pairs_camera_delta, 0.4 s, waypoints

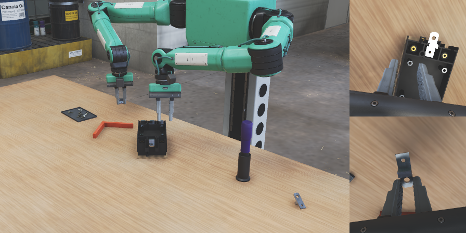R -232 -67 1924, 2 93 37, 99 -7 11, 17. L -35 4 1576, 0 99 13, -100 1 -10, 30. Camera 1479, 1 -93 -37

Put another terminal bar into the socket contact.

R: position x=+64 y=+13 z=-138 rotation rx=+0.3 ry=+2.6 rz=-2.9 grip=-17 | L: position x=+55 y=+42 z=-130 rotation rx=+3.8 ry=-3.5 rz=-0.5
